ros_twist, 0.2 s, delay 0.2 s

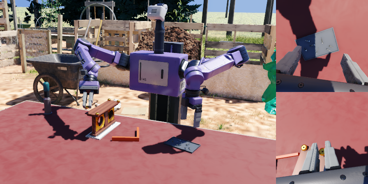R 636 -120 168, 63 32 -71, 45 -89 0, 17. L 479 346 127, 0 -1 -100, 62 78 -1, 91. Base. Camera 1642 650 593, -86 -43 -27, -45 89 2

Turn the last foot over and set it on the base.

right_twist: {linear: {x: 0.003, y: 0.000, z: -0.016}, angular: {x: 0.00, y: 0.00, z: 0.00}}
right_gripper: {position: 0.012}
left_twist: {linear: {x: 0.000, y: 0.000, z: 0.000}, angular: {x: 0.00, y: 0.00, z: 0.00}}
left_gripper: {position: 0.091}
cmd_vel: {linear: {x: 0.000, y: 0.000}, angular: {z: 0.00}}
